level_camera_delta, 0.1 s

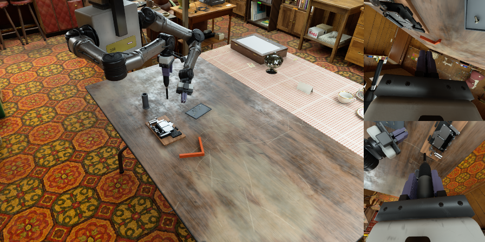R -95 746 1387, 0 100 0, -30 0 -95, 32. L -12 964 1435, -11 55 -83, 97 24 4, 2. Base. Camera 1083, -1 62 79, 100 2 0

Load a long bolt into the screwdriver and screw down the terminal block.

R549500512500514500468 L500500500500500500498 B500500500
